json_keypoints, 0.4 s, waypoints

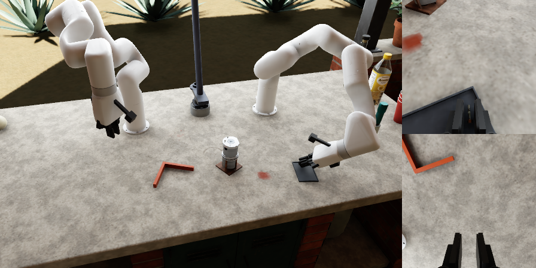R 431 -411 270, 0 0 -100, 72 -69 0, 17. L 501 323 31, -45 -62 -64, -81 58 0, 12. Camera 1367 -335 930, -77 19 -61, 24 97 0
{"right": {"points": [430.9, -411.1, 390.2, 417.2, -398.3, 270.2, 444.0, -423.8, 270.2]}, "left": {"points": [554.1, 397.7, 108.0, 487.5, 332.5, 30.6, 513.7, 313.7, 30.7]}}

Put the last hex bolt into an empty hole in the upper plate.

{"right": {"points": [430.9, -411.8, 389.7, 416.9, -398.8, 269.8, 444.2, -424.8, 269.7]}, "left": {"points": [553.2, 398.2, 107.9, 492.6, 328.7, 30.5, 509.0, 317.2, 30.5]}}
